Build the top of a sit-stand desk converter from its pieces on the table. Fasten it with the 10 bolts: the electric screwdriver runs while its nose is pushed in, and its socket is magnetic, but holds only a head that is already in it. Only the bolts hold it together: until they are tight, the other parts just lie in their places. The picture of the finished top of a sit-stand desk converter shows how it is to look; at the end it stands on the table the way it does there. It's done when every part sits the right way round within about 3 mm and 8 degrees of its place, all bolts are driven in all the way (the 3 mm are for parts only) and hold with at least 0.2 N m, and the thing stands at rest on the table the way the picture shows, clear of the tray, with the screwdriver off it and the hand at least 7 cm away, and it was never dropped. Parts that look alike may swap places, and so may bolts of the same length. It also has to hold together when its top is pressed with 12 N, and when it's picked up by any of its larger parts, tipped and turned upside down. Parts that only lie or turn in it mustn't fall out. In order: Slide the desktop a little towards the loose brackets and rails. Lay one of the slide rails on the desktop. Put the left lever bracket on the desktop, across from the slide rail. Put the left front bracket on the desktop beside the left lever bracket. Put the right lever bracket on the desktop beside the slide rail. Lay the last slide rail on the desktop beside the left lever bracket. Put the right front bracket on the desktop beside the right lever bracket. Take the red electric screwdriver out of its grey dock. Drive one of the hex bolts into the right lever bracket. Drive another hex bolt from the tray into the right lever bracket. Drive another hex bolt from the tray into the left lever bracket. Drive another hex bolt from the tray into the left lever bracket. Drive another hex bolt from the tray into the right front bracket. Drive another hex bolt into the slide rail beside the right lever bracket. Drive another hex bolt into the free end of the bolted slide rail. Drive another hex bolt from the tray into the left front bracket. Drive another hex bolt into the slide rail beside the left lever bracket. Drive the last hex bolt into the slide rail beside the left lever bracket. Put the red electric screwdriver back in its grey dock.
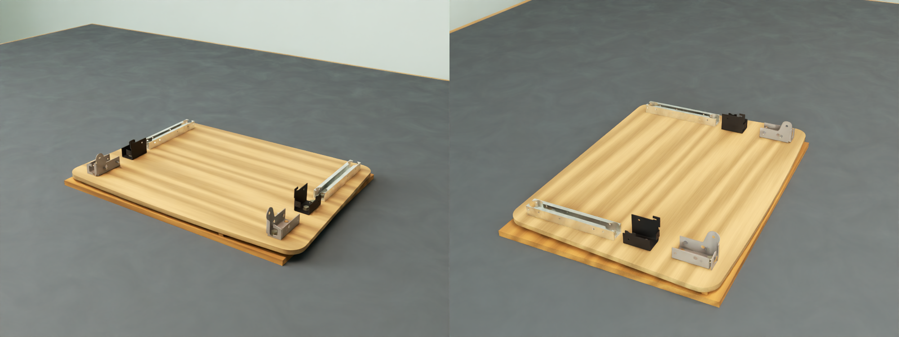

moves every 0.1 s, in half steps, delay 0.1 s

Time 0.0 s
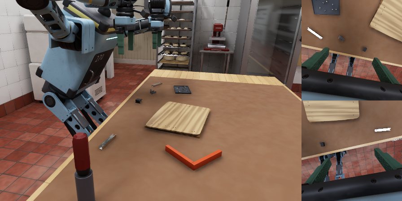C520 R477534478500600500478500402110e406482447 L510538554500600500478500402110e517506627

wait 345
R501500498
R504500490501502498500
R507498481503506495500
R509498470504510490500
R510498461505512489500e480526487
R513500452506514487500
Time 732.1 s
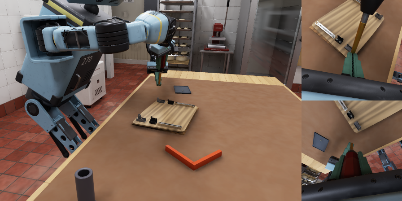C520 R514557522496591542434529431031e471516437 L513584534508572431401500488001e502524647

hold
R498500499500498500500
hold
hold
hold
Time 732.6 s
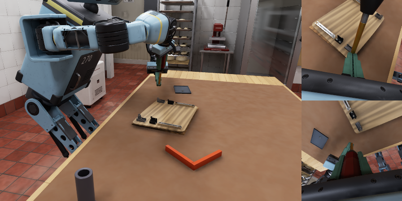C520 R514557522495591542437530428031e471516437 L513584534508572431401500488001e502524646

hold
R500498500
hold
hold
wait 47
L500502500500500500514
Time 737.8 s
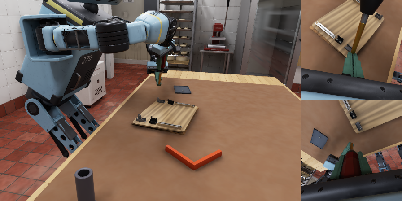C520 R514557522495591542437530428031e471516437 L513584534508572431401500488001e502524646

hold
hold
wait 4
R500496500
R499494497 L499498502
R499492490498498499500 L499494506
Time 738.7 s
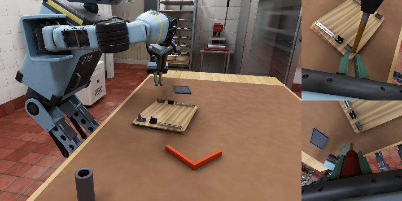C520 R514557522495591542437530428031e471516437 L513584534508572431401500488014e502524646

R499490478497496498500 L500490512
R498492461495494497500 L500482519502500501500
R496496441490490496500 L501474529503498502500
R495504417484484495500 L509476538507494504500
R495514401481480493500e467492461 L521484546512490507500
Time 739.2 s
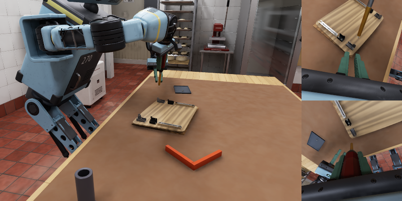C520 R514556508495594534445525421031e467514431 L514579541509574433401499486014e499520652

R495518394480480495500 L532498548518488513500
R493516393478478494500 L540512546523484516500
R493514393478478494500 L541522544526482518500
R491512392479478492500e457494462 L541522544526480518500
R492512394481480493500 L541522544527480517500
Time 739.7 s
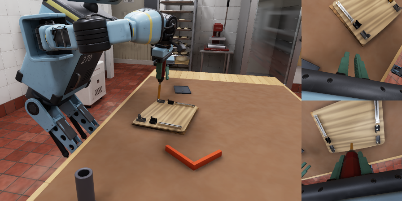C520 R512560481496599516461513409031e458514423 L523582553506586449405490472014e498517653

R495514401481480493500 L541520544527480517500
R495524420483484497500 L542520547528478515500
R498524442488488497500 L546514547528478512500
R500524465492492498500 L546514547527478509500
R500520484 L543516545527478509500e516486470
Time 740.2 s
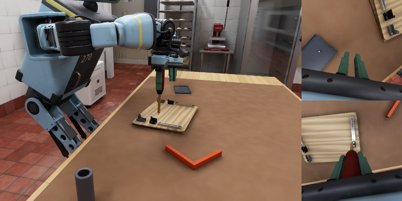C520 R511566459499600501476501403031e449515415 L535587565501596473414487450014e501514648

R500514496498500499500e498500496 L543518545530476509500
L541516544530478509500
R502494501 L539514543526480507500e515494464
L534522540523480505500
L524532529518484504500
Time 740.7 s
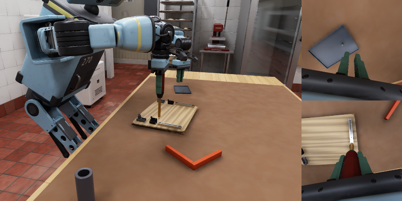C520 R511568458500600500477500403031e448516414 L546591577496600498428496431014e505512639

L515536521514490504500
L507532511
L500526504
L497518501
L500508500
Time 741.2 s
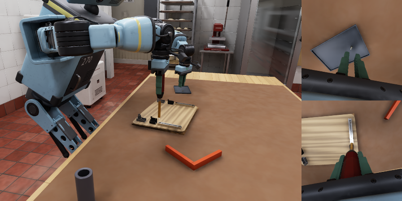C520 R511569458500600500477500403031e448516414 L549599581494600506432500426014e508516634

hold
hold
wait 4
Le500508500
Re500500500 Le499526509
Le497538512
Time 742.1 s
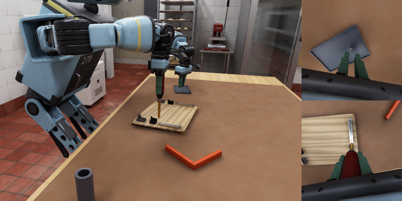C520 R511568458500600500477500403031e448515414 L549599581494600506432500426014e508517634

Le496546514
Le496540510
L497506501e498548508
Le496544507
Le493544503
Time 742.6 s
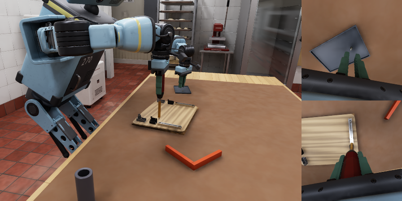C520 R511569458500600500477500403031e448516414 L549600581494600506432500426014e507528638

Le493542500
Le494542499
Le494546499
Le493544496
Le493542493
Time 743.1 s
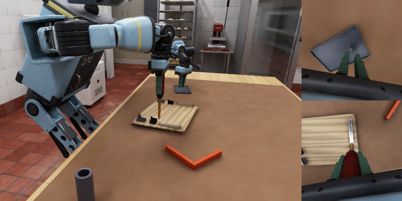C520 R511569458500600500477500403031e448516414 L549600581494600506432500426014e505540638

Le492542490
Le490542489
hold
hold
hold
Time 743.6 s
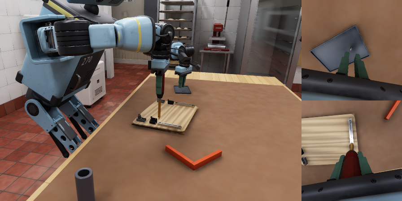C520 R511569458500600500477500403031e448515414 L549600581494600506432500426014e502550636

hold
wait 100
L500500500500500500494
R500502500
R501506498 L500504500
R502512497 L501508503500502500500
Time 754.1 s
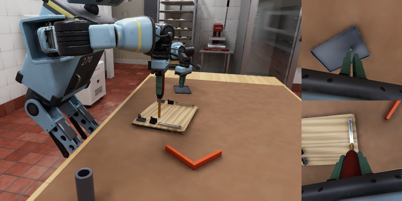C520 R511570458500600500477500403031e448516414 L549600581494600506432500426007e502550636

R502520497 L501512505
R503520499 L501514505500504500500
R502518501 L501516503
R500512500 L501518503500504500500
R500508500 L499518502
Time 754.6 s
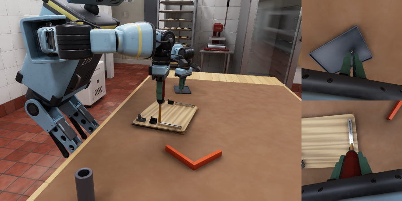C520 R511575458500600500477500403031e448518414 L550604582494600506430500428007e502551637

R500502500 L499512502
R499500502 L499508502
hold
hold
L500502500500500500493
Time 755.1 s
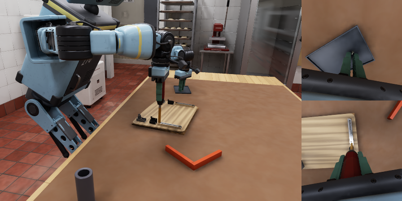C520 R511575458500600500477500403031e448518414 L549606582494600506430500429007e501552637

hold
hold
hold
hold
hold
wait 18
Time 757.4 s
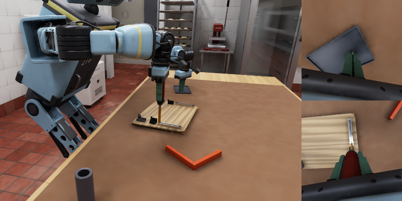C520 R511575458500600500477500403031e448518414 L549606582494600506430500429001e501553637

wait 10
R500500500 L500498500
R500502500 L500494500
R500504500 L501482498
R500508500 L499468495
R500512500 L493458484496504500500
R500514500 L487458468490508496500
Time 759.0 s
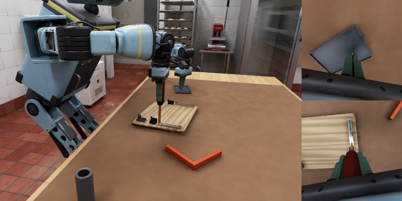C520 R511576458500600500477500403031e448519414 L549601581494600506429500429001e502551637

R500512500 L474466447484514495500
R500512500 L463480426480518495500
L458492411475520494500
L458498404472522492500
L457498401470522491500
